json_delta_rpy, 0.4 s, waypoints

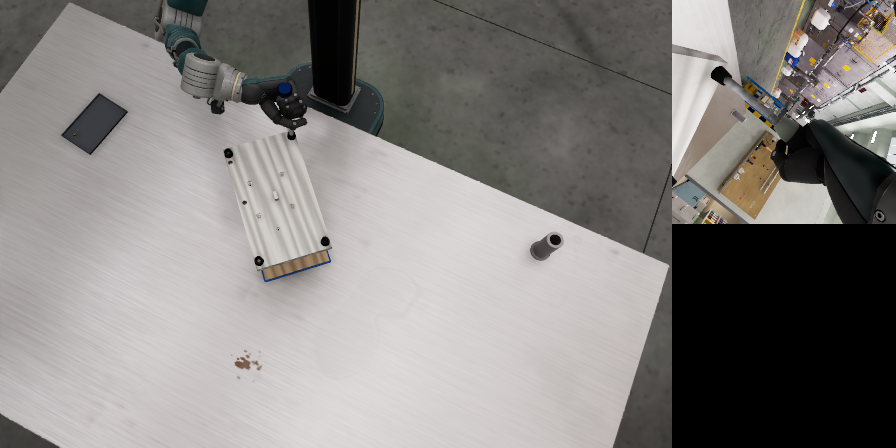R 439 191 300, 43 90 -10, -90 41 -15, 0, tips 35 65 102, 20 39 66, 5 37 66, -9 33 62, -22 33 58. Base. Camera 885 477 1310, -28 -13 -95, -44 90 1

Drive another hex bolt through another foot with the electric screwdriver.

{"arm": {"position": {"x": 0.8, "y": -1.4, "z": -1.5}, "rotation": {"roll": -0.2, "pitch": 0.1, "yaw": 0.0}, "thumb": {"thumb_x": -0.3, "thumb_y": 0.8, "thumb_z": -0.5}, "index": {"index_x": 0.3, "index_y": 6.1, "index_z": -8.9}, "middle": {"middle_x": 0.0, "middle_y": 9.0, "middle_z": -5.0}, "ring": {"ring_x": -1.1, "ring_y": 8.2, "ring_z": -5.7}, "little": {"little_x": 0.0, "little_y": 7.0, "little_z": -8.0}}}
